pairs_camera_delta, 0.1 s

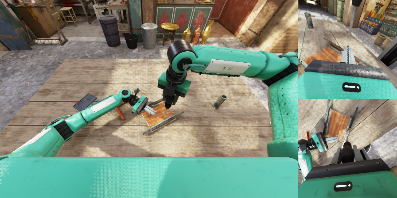R 93 4 467, 0 61 79, 87 39 -30, 38. L 31 84 623, 85 50 -14, -49 68 -55, 2. Base. Head 0 52. Camera 643, 0 -61 -79

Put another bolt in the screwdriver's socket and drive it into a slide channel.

R: position x=+0 y=+0 z=-1 grip=-10 | L: position x=+29 y=+17 z=-6 rotation rx=+0.5 ry=+0.8 rz=-0.2 grip=-2 | base forward=+0 left=+0 turn_left=+0.0 | head pan=+0.1 tilt=+0.0
